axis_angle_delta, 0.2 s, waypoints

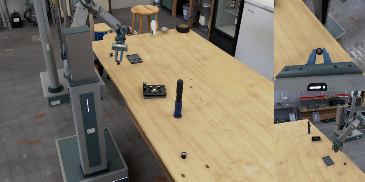R 280 -340 52, -44 29 -85, 53 85 2, 22. Base. Camera -1564 210 1006, 79 -30 -54, -36 -93 -1

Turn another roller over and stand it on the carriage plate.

position: -2.0 -0.9 1.3; rotation: -0.34 -0.93 0.14 7.1; gripper: 0.0
base: 0.0 0.0 0.0
